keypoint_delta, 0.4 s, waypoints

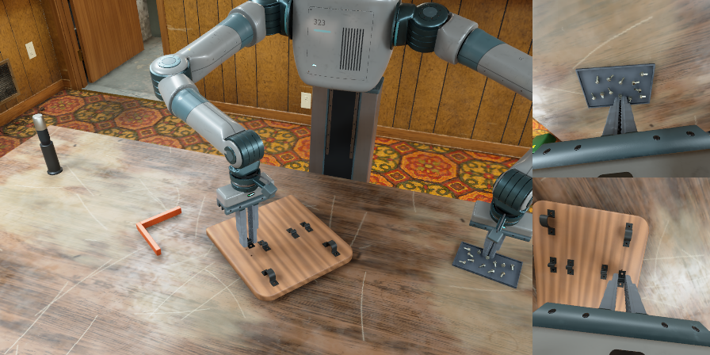R -55 789 875, 0 100 0, -85 0 -53, 15. L 549 839 875, 14 95 28, -89 -1 45, 3. Base. Camera 857, -1 57 82, 100 1 0

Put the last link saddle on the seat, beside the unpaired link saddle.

R501515500487501492512501508 L501501500503501498495501502 B500500500
